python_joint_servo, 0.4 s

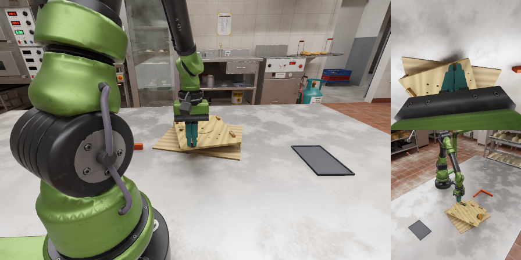R joints 32 19 11 124 -17 43 -30, 309 -124 50, 0 0 -100, -4 100 0, 5. Camera -174 -122 314, 90 -2 -43, -3 -100 -1
arm.servo_j([0.553, 0.336, 0.192, 2.171, -0.298, 0.752, -0.521])
arm.gripper.move(0.005)

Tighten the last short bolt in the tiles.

arm.servo_j([0.511, 0.336, 0.152, 2.173, -0.276, 0.748, -0.349])
